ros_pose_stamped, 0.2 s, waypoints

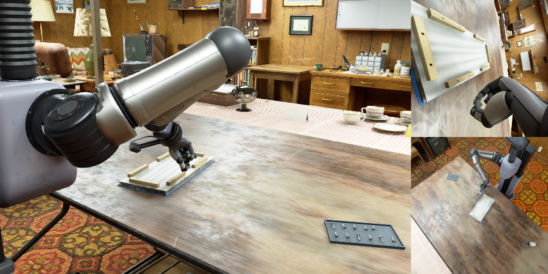R 454 -55 58, 18 -35 -92, 88 47 -1, 0, tips 15 34 91, 16 44 92, 5 37 59, -8 34 53. Base. Camera -302 -706 438, 76 59 -27, 62 -79 1
pose: {position: {x: 0.4537, y: -0.0554, z: 0.0577}, orientation: {x: 0.504, y: 0.841, z: -0.105, w: 0.168}}
gripper: {position: 0.0000}
thumb: {thumb_x: 0.0145, thumb_y: 0.0336, thumb_z: 0.0905}
index: {index_x: 0.0158, index_y: 0.0443, index_z: 0.0916}
middle: {middle_x: 0.0053, middle_y: 0.0366, middle_z: 0.0592}
ring: {ring_x: -0.0081, ring_y: 0.0338, ring_z: 0.0527}
base: {forward: 0.0000, left: 0.0000, turn_left: 0.000}

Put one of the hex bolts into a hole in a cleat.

pose: {position: {x: 0.4579, y: -0.0738, z: 0.0538}, orientation: {x: 0.512, y: 0.854, z: -0.046, w: 0.077}}
gripper: {position: 0.0002}
thumb: {thumb_x: 0.0142, thumb_y: 0.0349, thumb_z: 0.0898}
index: {index_x: 0.0158, index_y: 0.0424, index_z: 0.0909}
middle: {middle_x: 0.0055, middle_y: 0.0366, middle_z: 0.0596}
ring: {ring_x: -0.0081, ring_y: 0.0338, ring_z: 0.0530}
base: {forward: 0.0000, left: 0.0002, turn_left: 0.000}
